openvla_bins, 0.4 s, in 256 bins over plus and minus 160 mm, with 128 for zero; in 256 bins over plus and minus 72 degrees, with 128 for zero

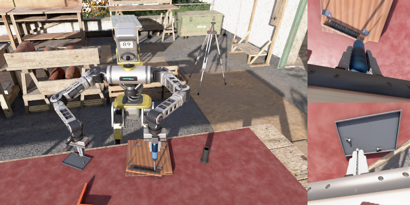R -430 305 1304, 2 85 53, -96 -14 26, 2. L 6 243 1147, 0 84 54, 100 -1 2, 32. Base. Camera 1005, 0 -85 -53

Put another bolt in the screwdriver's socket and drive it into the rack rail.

164 116 126 119 107 79 0 128 130 129 128 128 128 52 128 128 128
